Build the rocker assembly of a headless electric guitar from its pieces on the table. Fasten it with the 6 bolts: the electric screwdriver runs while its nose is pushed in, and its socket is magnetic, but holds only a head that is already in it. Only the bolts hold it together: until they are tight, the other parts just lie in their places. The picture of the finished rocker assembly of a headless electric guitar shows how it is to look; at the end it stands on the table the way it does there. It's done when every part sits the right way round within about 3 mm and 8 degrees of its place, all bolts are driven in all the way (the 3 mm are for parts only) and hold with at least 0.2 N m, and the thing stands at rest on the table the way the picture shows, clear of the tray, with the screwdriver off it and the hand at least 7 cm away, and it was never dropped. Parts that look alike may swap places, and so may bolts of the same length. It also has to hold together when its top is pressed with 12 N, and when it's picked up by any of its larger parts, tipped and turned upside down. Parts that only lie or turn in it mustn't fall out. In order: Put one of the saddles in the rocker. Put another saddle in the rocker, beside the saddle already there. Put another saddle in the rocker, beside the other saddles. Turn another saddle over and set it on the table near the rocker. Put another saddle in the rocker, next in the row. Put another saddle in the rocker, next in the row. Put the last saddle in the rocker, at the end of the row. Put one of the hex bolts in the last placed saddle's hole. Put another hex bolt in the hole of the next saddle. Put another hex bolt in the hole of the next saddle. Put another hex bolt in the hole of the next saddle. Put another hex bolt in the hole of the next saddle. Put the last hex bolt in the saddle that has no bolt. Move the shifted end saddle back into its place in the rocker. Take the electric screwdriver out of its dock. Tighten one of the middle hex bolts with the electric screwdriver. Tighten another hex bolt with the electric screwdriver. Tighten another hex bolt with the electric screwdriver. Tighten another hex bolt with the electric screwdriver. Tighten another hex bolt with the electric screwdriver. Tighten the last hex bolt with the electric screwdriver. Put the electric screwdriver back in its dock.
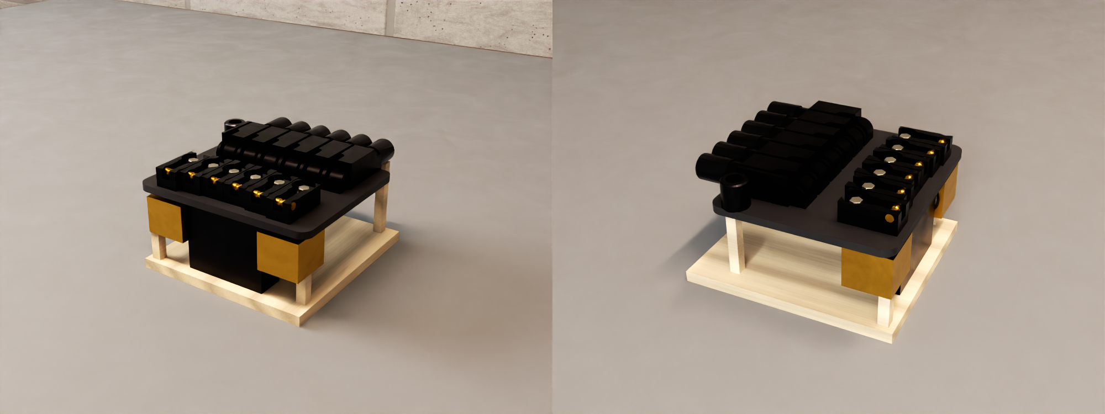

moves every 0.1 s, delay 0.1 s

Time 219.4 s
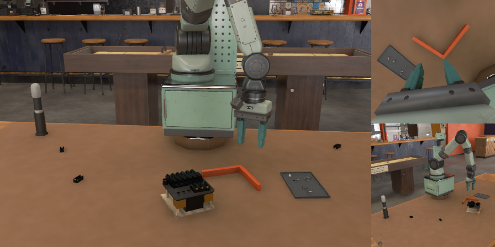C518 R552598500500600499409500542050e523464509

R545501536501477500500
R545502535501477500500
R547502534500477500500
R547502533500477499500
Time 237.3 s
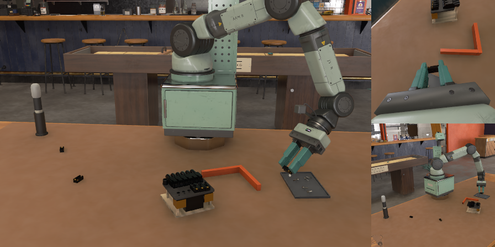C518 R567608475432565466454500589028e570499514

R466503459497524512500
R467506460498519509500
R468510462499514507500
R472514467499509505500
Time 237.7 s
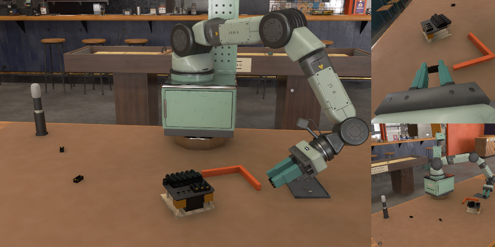C518 R552610457414550493491500600028e563523501

R479519475499505503500
R489520486
R495518494
R499513498
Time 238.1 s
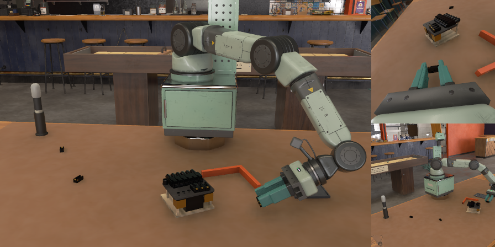C518 R544616448412547499498500600028e559534498

R500508500
R501504500
R501502500500500500515
R500501500500500500511
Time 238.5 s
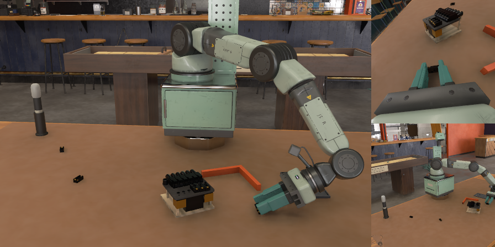C518 R544620448412547498498500600028e559538498

R500500500
hold
hold
R500499500500500497500
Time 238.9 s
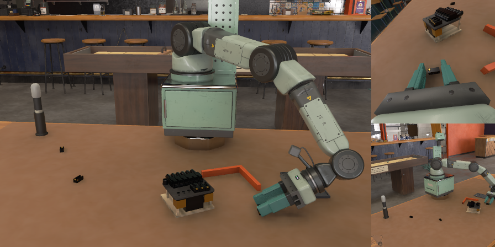C518 R544620448412547498498500600039e559538498

R500499500500500492500
R499499500501500484500
R498501500501500476500e474446485
R498501499500500468500
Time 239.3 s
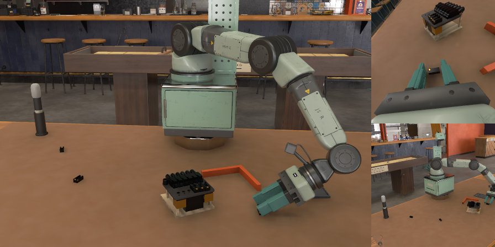C518 R544620448420560498498500600039e554524494

R499502500501500465500
R500503501501501464500
R500504500501501463500
R501504500501500465500
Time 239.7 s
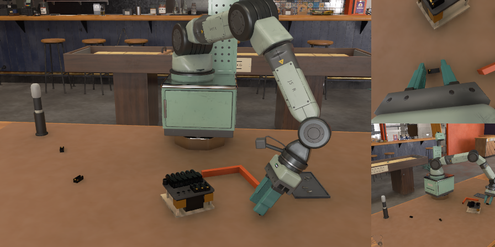C518 R543621448457590499498500600039e533503488

R501504500500500470500
R501504500500500476500
R501503499500500484500
R500502499500500491500
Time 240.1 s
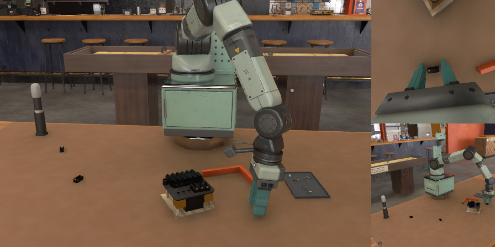C518 R544623448494600499498501600039e514499485

R500502500500500496500
R500501500
hold
hold
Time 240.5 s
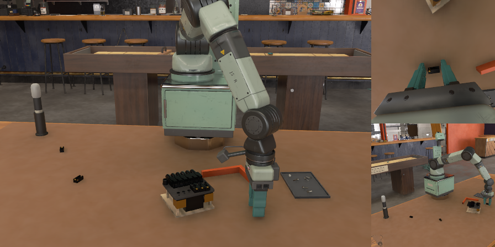C518 R544623448500600499498501600039e511499485

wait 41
R500500500500500500479
hold
hold
hold
hold
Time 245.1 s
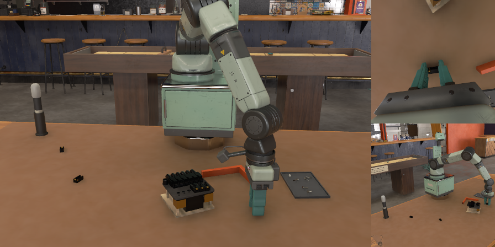C518 R544623448500600499498501600028e511499485

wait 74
R500499500500500502500
R500498500500500507500
R501497500500500514500
R502496500500500523500
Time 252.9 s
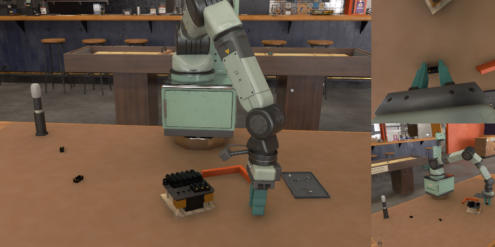C518 R544623448494600499498500600028e514499485

R503495500500500530500
R503495500500500535500
R503495500499500537500
R503496500499500537500
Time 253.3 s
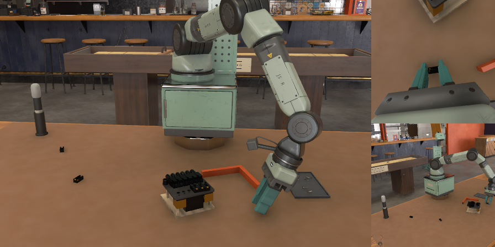C518 R545621448453589500498500600028e536505489

R504497500499499535500
R504499500500499531500
R504500500500500526500
R502501501499500518500
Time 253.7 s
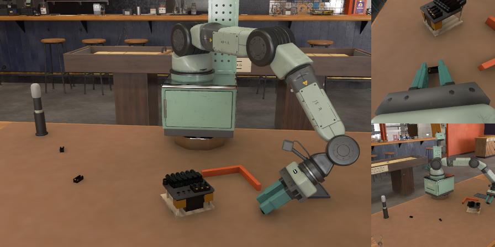C518 R546620448419559498498500600028e556527495

R501501501499500511500
R500501500500500505500
R500500500500500502514
R500500500500500500511
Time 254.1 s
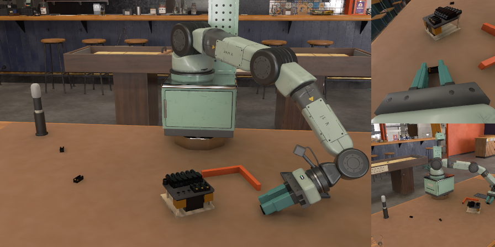C518 R547620448412547498498500600028e560541499

R500500500
hold
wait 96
R500499500500500500505
R500494500
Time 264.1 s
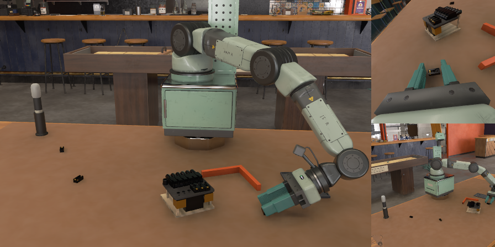C518 R547620448412547498498500600039e560540499

R499488500500500500511
R497479500
R494472501500500498500
R485470504500500493500e487441492
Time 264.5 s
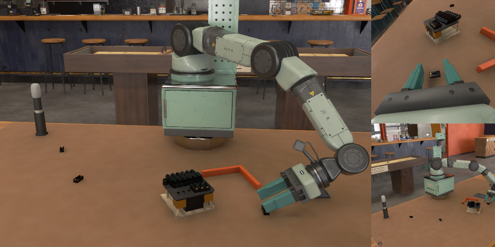C518 R546614448412547498498500600050e560530498

R474470509501500488500
R463476512501500482500
R458483515501500478500
R453489516500501475500
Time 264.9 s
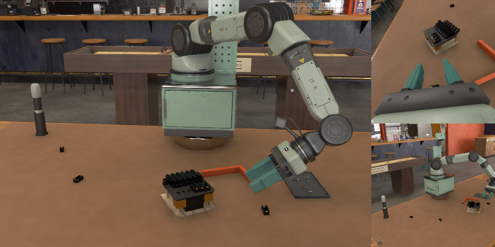C518 R534603451423563498497500600050e547500495

R453493517501501474500
R453496517501502473500
R453498517500503473500
R453499517500505473500
